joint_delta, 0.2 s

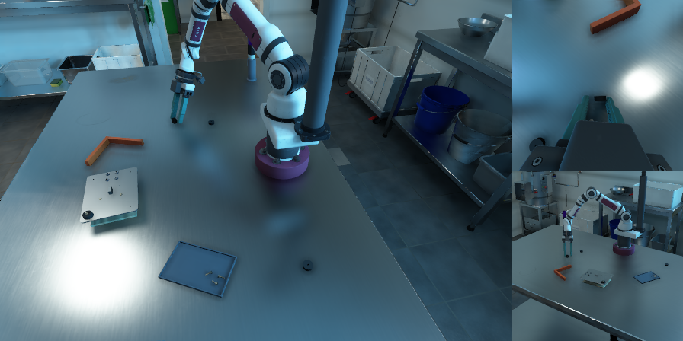R joints 56 51 96 28 49 -138, 326 -293 20, 35 26 -90, 59 -81 0, 32. Camera 218 646 588, -15 -72 -68, -98 20 0

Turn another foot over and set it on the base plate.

R543534484566569371500
